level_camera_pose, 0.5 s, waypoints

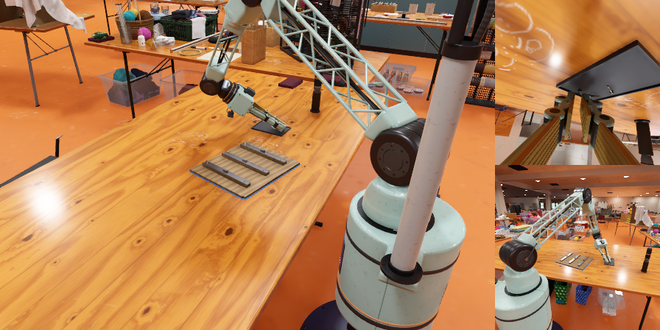R 141 692 1537, 81 58 6, -7 0 100, 12. Base. Camera 728, 0 50 87, 100 -1 0
R535673634581558506493500600012 B500500500

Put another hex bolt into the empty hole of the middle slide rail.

R535674635581558506493500600012
